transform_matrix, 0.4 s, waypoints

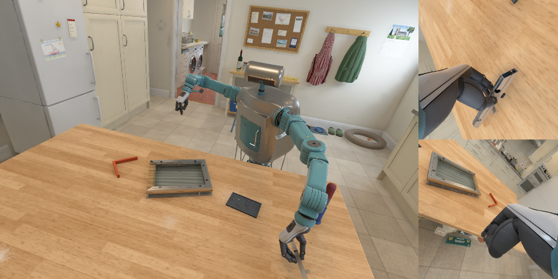R 526 -269 955, 1 0 -100, 91 43 1, 0, tips 21 44 81, 18 46 124, 6 44 74. L 526 718 820, -17 54 -82, -76 46 46, 8, tips 15 -34 124, 24 -57 125, 6 -58 125. Base. Camera 1079 919 1501, -49 -73 -48, -86 50 10
right matrix: -0.425 0.905 0.007 0.526 0.905 0.425 0.004 -0.269 0.000 0.008 -1.000 0.955; gripper: 0.000; thumb: 0.021 0.044 0.081; index: 0.018 0.046 0.124; middle: 0.006 0.044 0.074
left matrix: -0.631 -0.757 -0.168 0.526 -0.701 0.464 0.541 0.718 -0.332 0.459 -0.824 0.820; gripper: 0.008; thumb: 0.015 -0.034 0.124; index: 0.024 -0.057 0.125; middle: 0.006 -0.058 0.125
base: 0.000 0.000 0.000

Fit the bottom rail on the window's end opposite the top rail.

right thumb: 0.021 0.045 0.081; index: 0.017 0.048 0.125; middle: 0.006 0.043 0.075
left matrix: -0.696 -0.709 -0.114 0.548 -0.637 0.535 0.555 0.627 -0.332 0.459 -0.824 0.818; gripper: 0.000; thumb: 0.018 -0.052 0.117; index: 0.022 -0.046 0.122; middle: 0.006 -0.049 0.121
